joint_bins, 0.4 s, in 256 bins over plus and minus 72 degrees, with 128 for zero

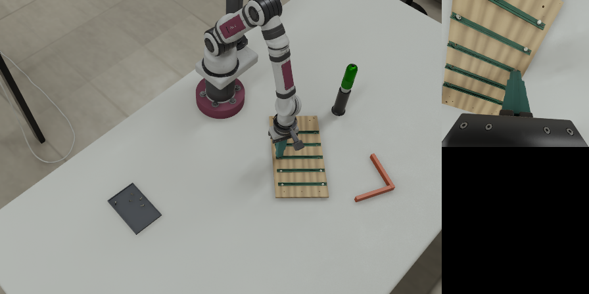R joints 8 31 127 -6 25 -170, 308 -42 40, 0 0 -100, -42 -91 0, 0. Camera 769 -769 1345, -39 39 -83, 71 71 0

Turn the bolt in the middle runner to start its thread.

128 131 126 128 127 128 0
